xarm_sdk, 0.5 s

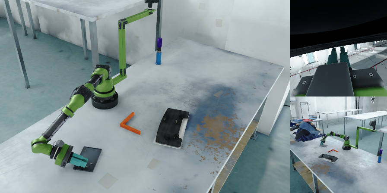R 285 -453 32, 81 46 -37, -49 87 0, 12. Camera 996 -1009 1005, -47 68 -56, 81 58 3
arm.set_servo_cartesian([285.2, -452.7, 32.1, 179.4, 68.1, -151.0])
arm.set_gripper_position(109)

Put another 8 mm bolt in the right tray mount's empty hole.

arm.set_servo_cartesian([285.3, -451.9, 22.6, 179.4, 68.1, -151.0])
